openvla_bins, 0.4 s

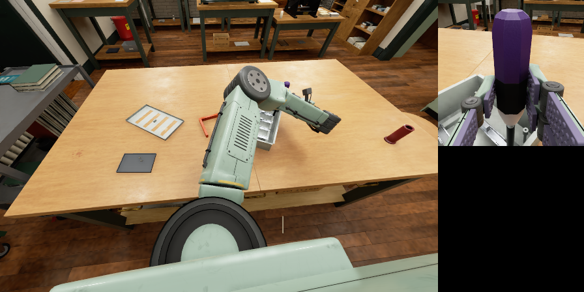R 310 -241 712, -34 -62 70, 94 -27 21, 30. Base. Head -8 54. Camera 1334, 0 -59 -81

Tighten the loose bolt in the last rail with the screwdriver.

128 128 128 128 128 128 0 128 128 128 128 128
